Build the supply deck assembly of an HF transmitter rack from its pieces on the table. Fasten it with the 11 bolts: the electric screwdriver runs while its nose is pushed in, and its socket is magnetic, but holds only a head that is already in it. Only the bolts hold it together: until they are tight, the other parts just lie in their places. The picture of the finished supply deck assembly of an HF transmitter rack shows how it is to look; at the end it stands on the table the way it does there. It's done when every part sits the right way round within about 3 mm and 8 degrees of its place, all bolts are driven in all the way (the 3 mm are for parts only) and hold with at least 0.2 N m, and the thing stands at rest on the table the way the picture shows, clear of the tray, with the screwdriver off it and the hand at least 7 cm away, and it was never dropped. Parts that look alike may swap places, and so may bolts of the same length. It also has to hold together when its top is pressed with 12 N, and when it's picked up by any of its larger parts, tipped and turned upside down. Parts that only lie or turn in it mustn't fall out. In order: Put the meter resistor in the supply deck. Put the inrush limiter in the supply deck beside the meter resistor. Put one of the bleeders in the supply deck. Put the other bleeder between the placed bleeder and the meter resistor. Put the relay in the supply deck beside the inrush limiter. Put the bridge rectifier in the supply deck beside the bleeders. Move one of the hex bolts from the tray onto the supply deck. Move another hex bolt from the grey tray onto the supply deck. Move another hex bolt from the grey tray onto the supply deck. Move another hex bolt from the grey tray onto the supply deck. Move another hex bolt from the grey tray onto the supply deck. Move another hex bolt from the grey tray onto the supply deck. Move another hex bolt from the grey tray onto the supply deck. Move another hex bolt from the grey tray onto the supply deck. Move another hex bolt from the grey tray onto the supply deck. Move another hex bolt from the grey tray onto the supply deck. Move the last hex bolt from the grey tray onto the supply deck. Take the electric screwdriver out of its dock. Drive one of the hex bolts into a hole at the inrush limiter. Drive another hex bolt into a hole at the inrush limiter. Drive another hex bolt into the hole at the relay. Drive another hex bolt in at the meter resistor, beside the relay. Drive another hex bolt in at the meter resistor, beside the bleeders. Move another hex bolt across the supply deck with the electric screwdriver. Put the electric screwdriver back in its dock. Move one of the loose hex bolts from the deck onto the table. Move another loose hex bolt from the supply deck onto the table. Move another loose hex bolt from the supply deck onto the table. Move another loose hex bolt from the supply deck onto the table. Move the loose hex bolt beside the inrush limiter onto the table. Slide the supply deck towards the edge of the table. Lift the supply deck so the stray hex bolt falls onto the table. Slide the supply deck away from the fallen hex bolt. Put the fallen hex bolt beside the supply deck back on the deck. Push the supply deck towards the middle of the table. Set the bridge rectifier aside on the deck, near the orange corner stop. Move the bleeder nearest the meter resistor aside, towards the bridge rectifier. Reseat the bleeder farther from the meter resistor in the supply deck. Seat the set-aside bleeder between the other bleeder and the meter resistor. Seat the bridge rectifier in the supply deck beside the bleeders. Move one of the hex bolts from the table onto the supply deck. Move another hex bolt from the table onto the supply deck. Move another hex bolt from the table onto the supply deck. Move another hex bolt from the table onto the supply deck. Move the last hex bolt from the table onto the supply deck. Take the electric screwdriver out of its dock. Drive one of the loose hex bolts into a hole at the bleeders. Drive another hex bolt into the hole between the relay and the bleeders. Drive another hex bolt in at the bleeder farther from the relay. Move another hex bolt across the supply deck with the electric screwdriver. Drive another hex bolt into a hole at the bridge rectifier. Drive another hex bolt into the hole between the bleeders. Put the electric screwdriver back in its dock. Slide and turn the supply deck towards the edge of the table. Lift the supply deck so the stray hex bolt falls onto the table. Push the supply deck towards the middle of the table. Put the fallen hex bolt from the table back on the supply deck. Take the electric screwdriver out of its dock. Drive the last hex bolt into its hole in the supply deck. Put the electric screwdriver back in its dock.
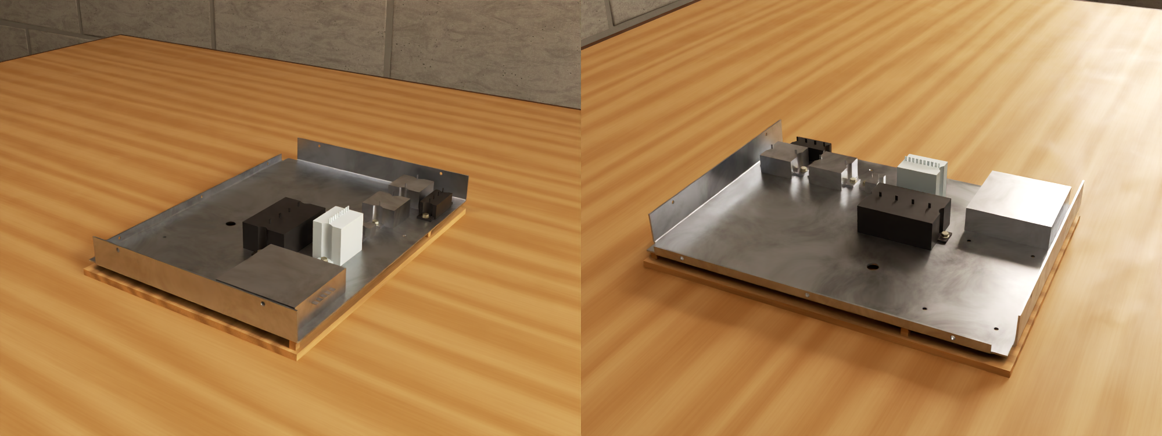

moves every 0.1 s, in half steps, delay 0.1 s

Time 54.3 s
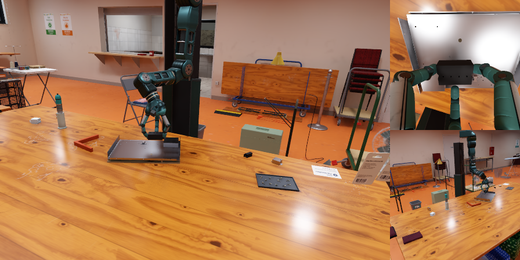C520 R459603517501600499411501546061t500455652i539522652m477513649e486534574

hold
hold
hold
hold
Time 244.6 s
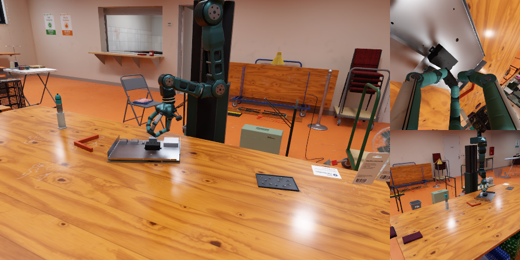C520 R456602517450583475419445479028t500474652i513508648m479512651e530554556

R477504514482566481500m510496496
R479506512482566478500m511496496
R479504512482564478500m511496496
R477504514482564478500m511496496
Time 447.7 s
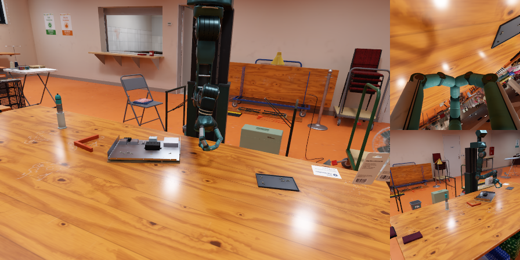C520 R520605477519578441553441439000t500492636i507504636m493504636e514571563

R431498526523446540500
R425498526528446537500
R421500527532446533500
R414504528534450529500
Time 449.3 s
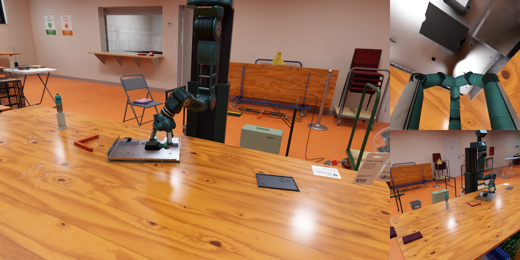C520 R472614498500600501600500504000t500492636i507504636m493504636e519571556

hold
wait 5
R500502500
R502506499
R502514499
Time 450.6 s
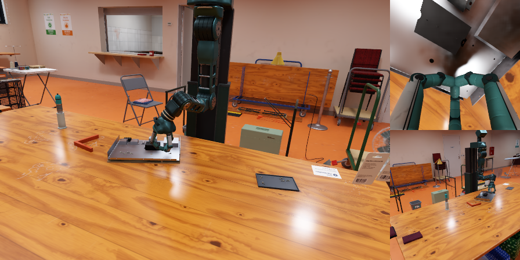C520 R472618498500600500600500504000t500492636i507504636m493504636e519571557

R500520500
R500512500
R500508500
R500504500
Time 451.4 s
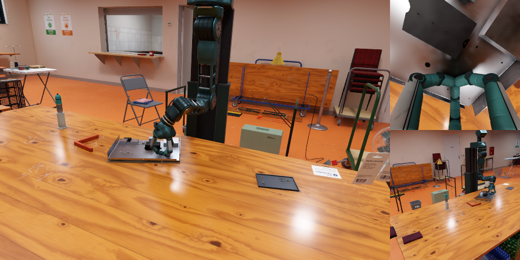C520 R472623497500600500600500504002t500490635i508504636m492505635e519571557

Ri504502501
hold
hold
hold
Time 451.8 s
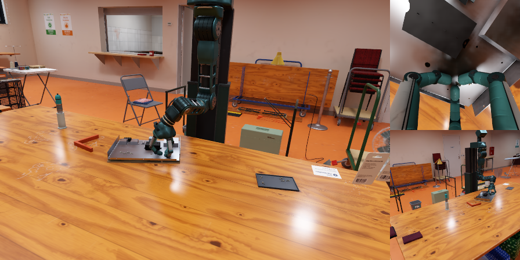C520 R472623497500600500600500504015t500484636i513508636m486508636e519571557

hold
hold
hold
hold
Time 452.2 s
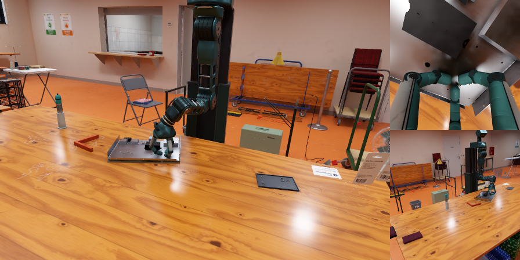C520 R472623497500600500600500504015t500484636i513508636m486508636e519571557

hold
hold
hold
hold
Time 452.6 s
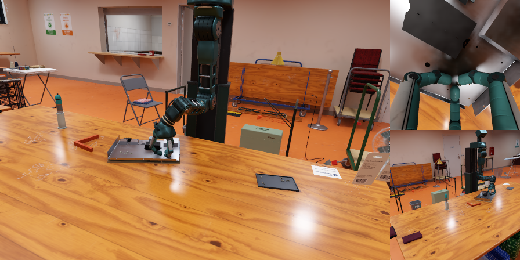C520 R472623497500600500600500504015t500484636i513508636m486508636e519571557

hold
hold
hold
hold
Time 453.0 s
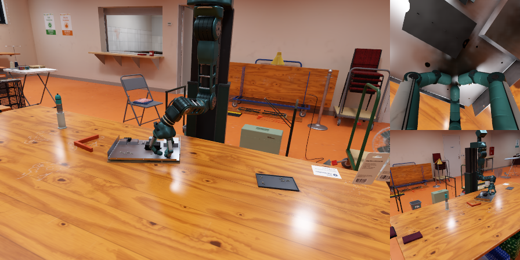C520 R472623497500600500600500504015t500484636i513508636m486508636e519571557

hold
hold
hold
hold
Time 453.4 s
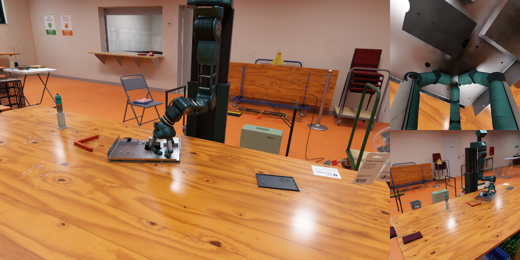C520 R472623497500600500600500504015t500484636i513508636m486508636e519571557

hold
hold
hold
hold
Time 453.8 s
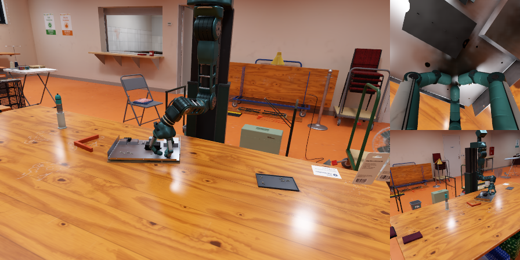C520 R472623497500600500600500504015t500484636i513508636m486508636e519571557

hold
hold
hold
hold
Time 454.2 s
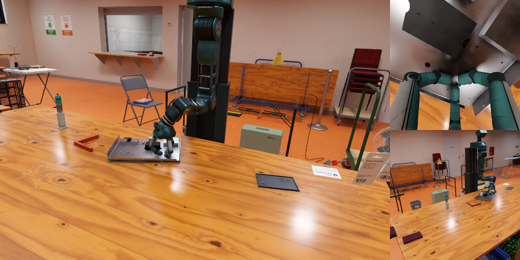C520 R472623497500600500600500504015t500484636i513508636m486508636e519571557

hold
hold
hold
hold
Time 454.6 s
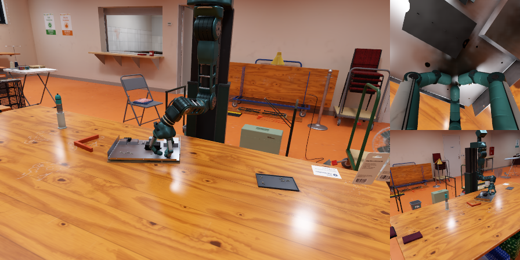C520 R472623497500600500600500504015t500484636i513508636m486508636e519571557

hold
hold
hold
hold
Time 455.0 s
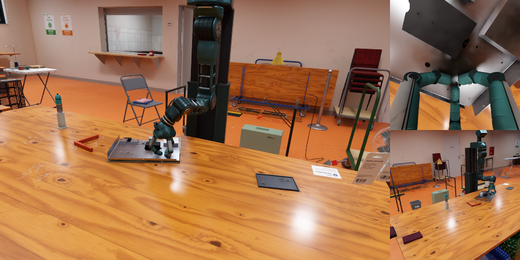C520 R472623497500600500600500504015t500484636i513508636m486508636e519571557

hold
hold
hold
R500498500
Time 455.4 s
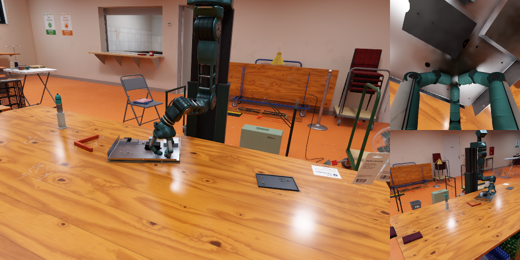C520 R472623497500600500600500504015t500484636i513508636m486508636e519571557

R497494500
R499484498
R502472499
R503460500
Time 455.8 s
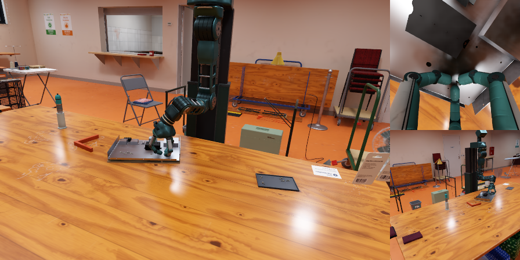C520 R472621497500600500600500504015t500484636i514508636m486508636e519571557

R503450500500498500500
R513450497500494500500
R532456492500488500500
R554468484502480499500
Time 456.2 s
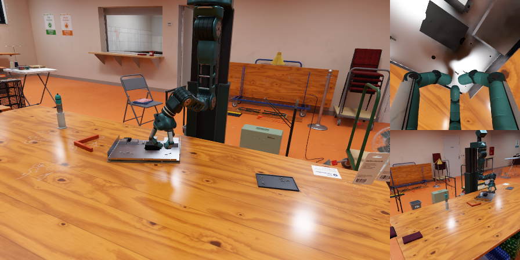C520 R474612497500600500600500506015t500484636i514508636m486508636e518571556

R572480474502472499500
R585490468500466500500
R595496468500464500500
R600500467500462497500
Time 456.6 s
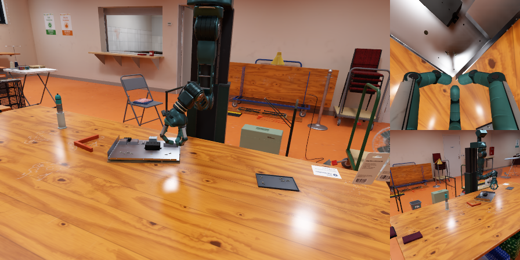C520 R488607492499600500597501525015t500484636i514508636m486508636e517571558

R601502465500462497500
R601504465500460497500
R601504468500460497500
R599504469499462498500
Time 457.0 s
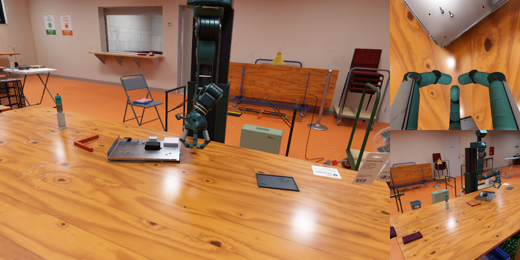C520 R509607485499600500586501551015t500484636i514508636m486508636e514572555

R601506465499462498500
R603504461500460497500
R604500463500460497500
R603500464500460497500
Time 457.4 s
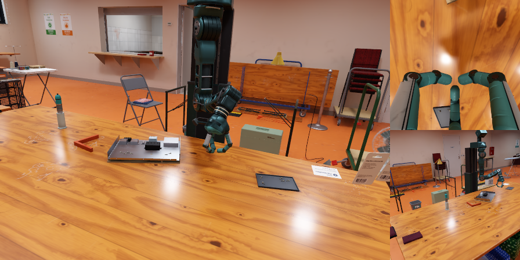C520 R530608478499600500569501573015t500484636i514508636m486508636e516572547

R603502464500460500500
R600506464500462500500
R598506465500462497500
R596506465500462497500
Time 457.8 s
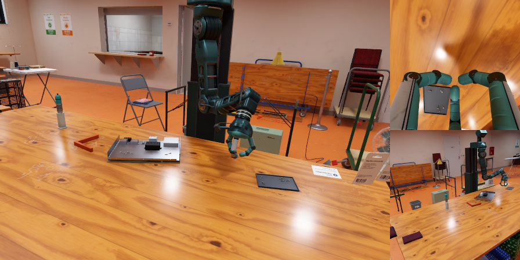C520 R551608470498600500545501589015t500484636i514508636m486508636e523571537

R597504463499462498500
R597504463499462498500
R597502463500462497500
R590502467500464497500
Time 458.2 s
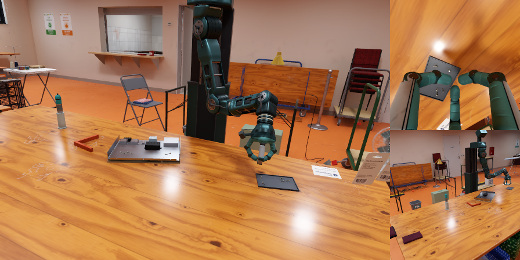C520 R572609463499600500519500598015t500484636i514508636m486508636e533567528

R575502474499470498500
R556502482499478498500
R537500488499484498500
R522498492
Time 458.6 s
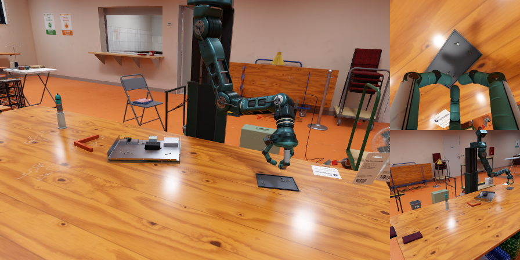C520 R588610457499600500497500600015t500484636i514508636m486508636e542563521

hold
hold
hold
hold
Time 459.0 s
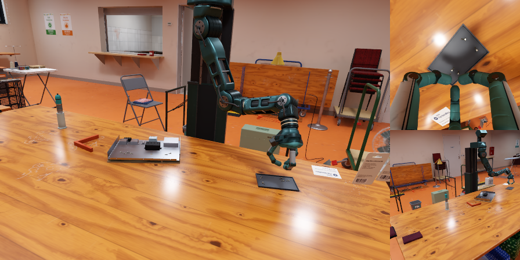C520 R591610456499600500493500600015t500484636i514508636m486508636e544562520

hold
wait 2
R500500500500498500500
hold
hold
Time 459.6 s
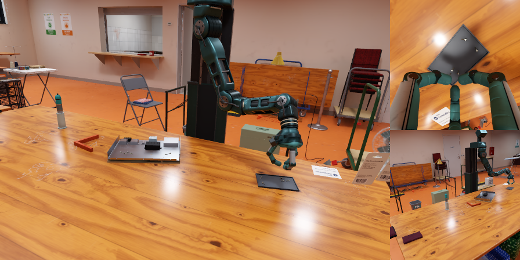C520 R591610456499600500492500600015t500484636i514508636m486508636e544562520

hold
R500502500
R500506500502500499500
R501512502
R501522502502502496500
R503534503503502495500
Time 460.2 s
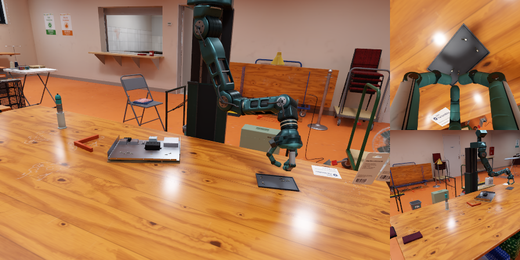C520 R591611456500600500492500600015t500484636i514508636m486508636e543562520

R500542500505502493500
R499544498503502495500
R499542498502502496500
R500536500502502496500
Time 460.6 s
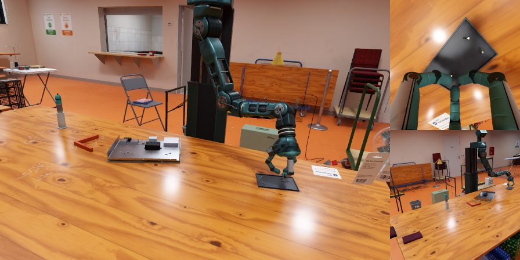C520 R591619456504600503494497600015t500484636i514508636m486508636e542562520

R500526500
R498518501
R498512501
R500508500
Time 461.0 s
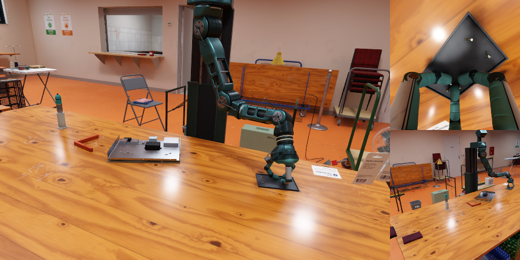C520 R591625456505600504494496600015t500484636i514508636m486508636e542562520

R501504502
R501504502t500502500i498499500m502499500
R501504502500498500500t500505500i496498500m504498500
Rt500504501
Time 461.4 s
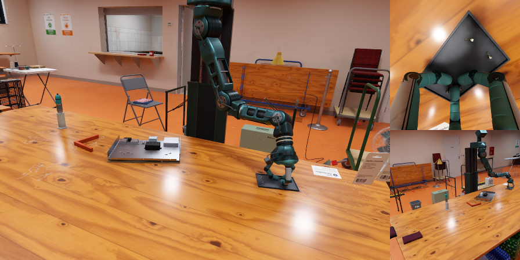C520 R591626456506600504494497600014t500485636i513508636m486508636e542562520

R501504502500498500500t500504501i497498501m504498500
R500504503500498500500t500503501i497498501m504498500
R500504503500496500500t500504501i497498501m504498500
Rt500504501i496498501m504497500
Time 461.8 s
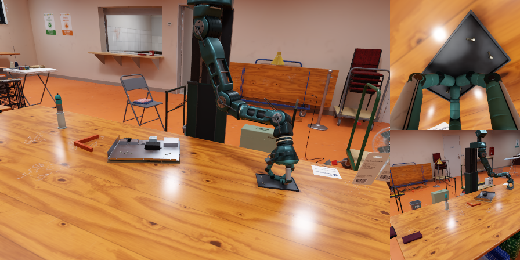C520 R592626456506600503493497600003t500491636i508505636m491505637e542562520

Rt500502501i496498501m504497500
Rt500501498i498499498m503499497
Rt500503497i496498496m505497495
Rt500503497
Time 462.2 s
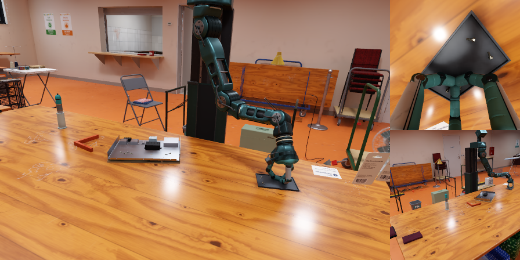C520 R592626456506600503492498600000t500492637i507504637m492504638e542562520

Rt500504498
Rm505497497
hold
R500502503
R498496504
